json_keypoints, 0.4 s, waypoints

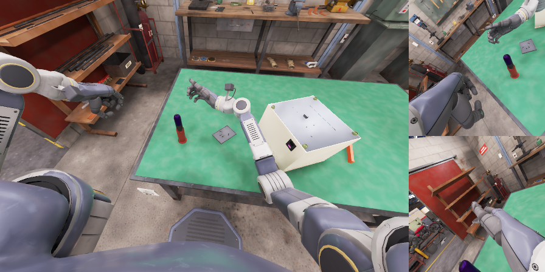R 566 145 987, -27 94 -22, 95 30 10, 0, tips 65 95 80, 23 80 105, 5 84 111, -13 78 106, -32 68 91. L 409 366 1033, 0 0 -100, -96 27 0, 6, tips 17 -32 107, 18 -62 108, 7 -44 74, -10 -40 66, -21 -39 59. Base. Camera 105 11 1380, 57 7 -82, 13 -99 0
{"right": {"points": [598.4, 32.3, 1013.1, 556.5, 141.9, 986.1, 575.5, 147.9, 988.1], "thumb": [64.5, 95.4, 79.9], "index": [23.2, 80.1, 104.7], "middle": [4.6, 83.9, 111.2], "ring": [-13.1, 78.3, 106.0], "little": [-31.5, 68.2, 90.9]}, "left": {"points": [408.2, 365.7, 1153.2, 396.2, 369.1, 1033.2, 420.9, 362.1, 1033.3], "thumb": [17.4, -32.2, 106.6], "index": [18.1, -62.3, 108.0], "middle": [6.6, -43.6, 74.1], "ring": [-9.8, -40.2, 65.8], "little": [-21.4, -39.4, 59.5]}, "base": [0.0, 0.0, 0.000]}

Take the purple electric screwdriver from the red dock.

{"right": {"points": [578.7, 40.5, 931.8, 539.4, 154.3, 933.8, 558.7, 159.1, 935.8], "thumb": [64.5, 95.6, 79.3], "index": [22.4, 79.4, 105.0], "middle": [4.6, 84.1, 111.3], "ring": [-13.0, 77.6, 106.1], "little": [-32.2, 68.1, 90.9]}, "left": {"points": [408.1, 365.7, 1153.2, 396.1, 369.1, 1033.2, 420.9, 362.1, 1033.3], "thumb": [17.4, -32.0, 106.7], "index": [18.3, -62.4, 108.1], "middle": [6.6, -43.6, 74.2], "ring": [-9.8, -40.1, 65.6], "little": [-21.2, -39.4, 59.5]}, "base": [0.0, -0.2, 0.000]}
